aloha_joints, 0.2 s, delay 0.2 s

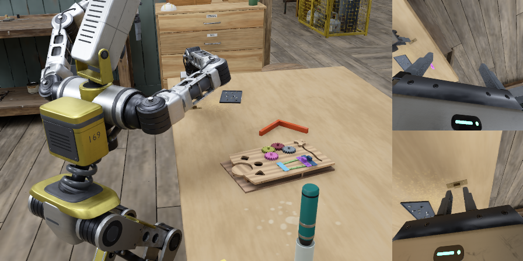R joints 100 10 -100 65 -80 72 16, 567 3 57, 19 17 -97, -63 78 1, 26. L joints 132 33 -107 56 -64 115 -157, 492 282 312, 1 0 -100, -1 100 0, 110. Torso joints 227. Base. Camera -767 -951 691, 73 52 -43, 56 -82 -4
[2.308, 0.575, -1.873, 0.976, -1.120, 2.008, -2.732, 1.00, 1.753, 0.170, -1.751, 1.136, -1.404, 1.264, 0.275, 0.24, 0.227, 0.000, 0.000, 0.000]

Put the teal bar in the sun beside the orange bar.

[2.308, 0.575, -1.873, 0.976, -1.120, 2.008, -2.732, 1.00, 1.736, 0.163, -1.759, 1.125, -1.416, 1.248, 0.266, 0.24, 0.227, 0.000, 0.000, 0.000]
